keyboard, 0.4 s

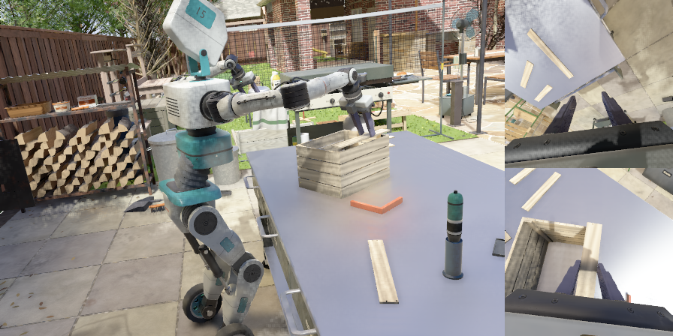R 413 401 1644, 33 91 27, 63 1 -78, 41. L -15 322 2281, 41 86 30, -86 25 44, 62. Base. Camera 1380, -3 29 96, 99 11 0

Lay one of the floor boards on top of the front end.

R> a1 f6 w1 x10
